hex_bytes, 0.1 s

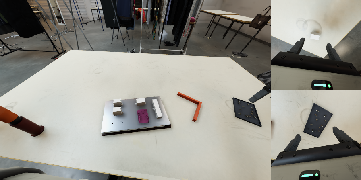R 590 323 257, 0 100 0, 99 0 12, 110. L -720 327 216, 0 100 0, 20 0 -98, 75. Base. Head 6 46. Camera 430, 0 72 69, 100 0 0

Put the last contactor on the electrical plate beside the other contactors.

8008008008008008000008017FA8138008008007CC800800800800800
